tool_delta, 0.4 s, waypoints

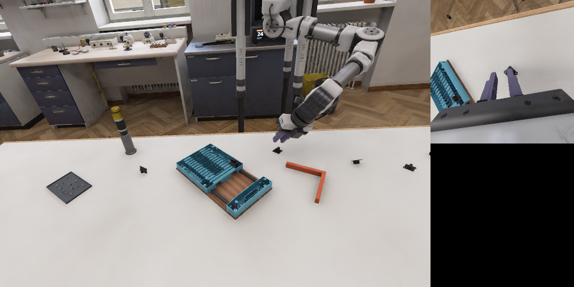R 202 513 715, -38 85 36, 92 32 20, 22. Base. Camera 573, -5 58 81, 100 8 0

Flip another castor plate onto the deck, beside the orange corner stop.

R502498502473480553500
